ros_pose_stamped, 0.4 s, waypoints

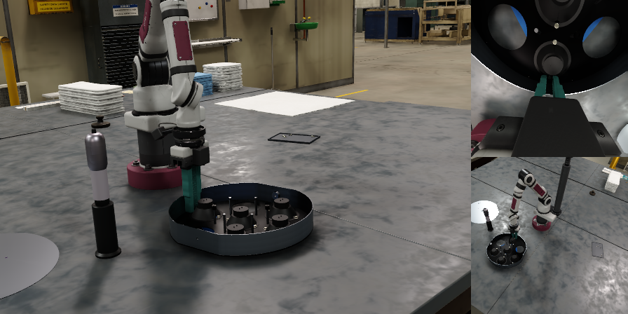R 270 -95 24, -2 0 -100, 21 -98 0, 12. Camera 1169 -741 435, -73 63 -27, 66 75 -5
pose: {position: {x: 0.2696, y: -0.0953, z: 0.0236}, orientation: {x: 0.994, y: 0.106, z: -0.011, w: 0.001}}
gripper: {position: 0.0120}

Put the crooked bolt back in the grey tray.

pose: {position: {x: 0.2697, y: -0.0953, z: 0.0236}, orientation: {x: 0.994, y: 0.106, z: -0.011, w: 0.001}}
gripper: {position: 0.0080}
